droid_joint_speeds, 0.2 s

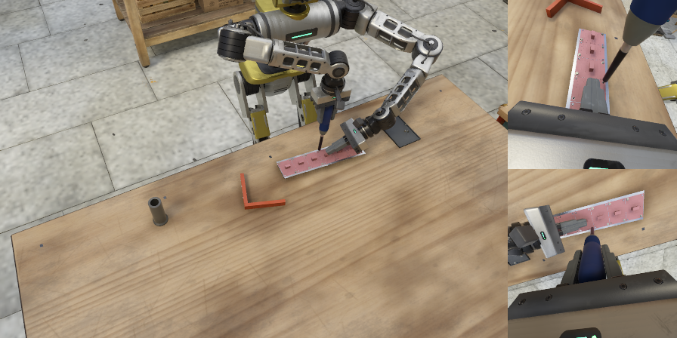R joints 125 18 -112 100 -58 76 71, 398 -33 944, 0 0 -100, 0 -100 0, 32. L joints 83 38 -108 97 -37 32 -77, 426 -8 798, -7 -84 -54, -100 8 0, 0. Torso joints 299. Base. Camera 1167 -568 1876, -56 21 -80, 35 94 0

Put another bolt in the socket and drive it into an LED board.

[-0.02, 0.00, -0.01, 0.02, -0.02, -0.03, 0.01, 1.00, 0.00, 0.00, 0.00, 0.00, 0.00, 0.00, 0.00, 1.00, 0.000, 0.000, 0.000, 0.00]
